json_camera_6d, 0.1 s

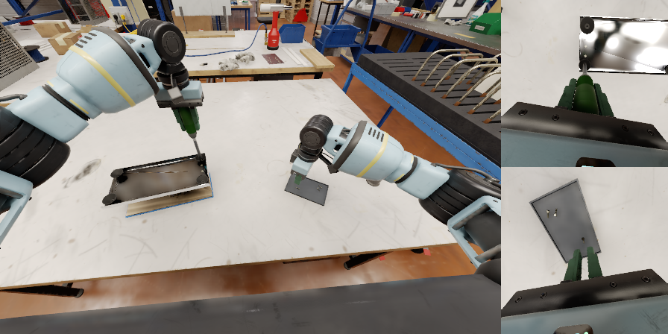R 173 43 598, 0 65 76, -56 63 -54, 12. L -182 -125 505, 1 65 76, -100 6 -5, 31. Base. Camera 541, 0 -65 -76
{"right": {"position": [0.173, 0.043, 0.598], "rotation": [0.829, 0.425, -0.364, -0.559, 0.630, -0.539], "gripper": 0.012}, "left": {"position": [-0.182, -0.125, 0.505], "rotation": [0.080, 0.755, -0.651, -0.997, 0.064, -0.048], "gripper": 0.031}, "base": [0.000, 0.000, 0.000]}

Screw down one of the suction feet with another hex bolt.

{"right": {"position": [0.173, 0.043, 0.598], "rotation": [0.829, 0.425, -0.364, -0.559, 0.630, -0.539], "gripper": 0.012}, "left": {"position": [-0.182, -0.125, 0.505], "rotation": [0.080, 0.755, -0.651, -0.997, 0.064, -0.048], "gripper": 0.001}, "base": [0.000, 0.000, 0.000]}
